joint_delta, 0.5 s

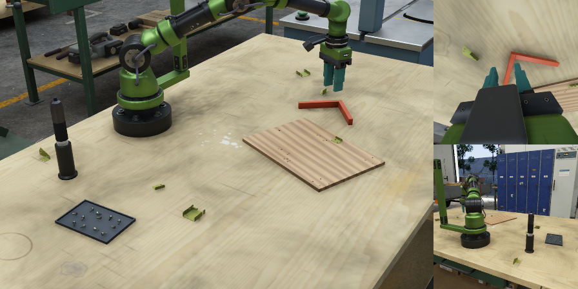R joints -37 58 23 54 -45 84 -29, 390 423 828, 1 1 -100, 88 -47 0, 38. Camera 1064 -1059 1503, -53 70 -48, 80 59 -2

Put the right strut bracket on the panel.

R409575522399452544287500
